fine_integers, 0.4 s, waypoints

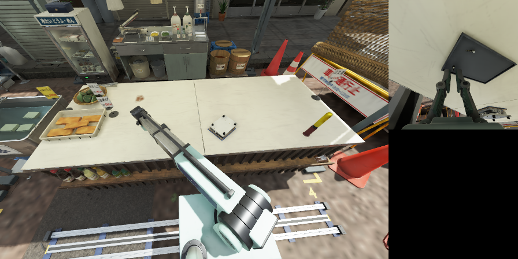R 634 409 32, -12 -29 -95, 91 -42 1, 12. Base. Head -5 52. Camera 29 163 852, 61 -6 -79, -9 -100 0
63438,40907,3248,24748,15881,-3911,1159,0,0,0,-940,9155

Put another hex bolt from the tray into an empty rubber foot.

63419,40708,2448,25714,14606,-4094,1200,0,66,1,-1056,9129
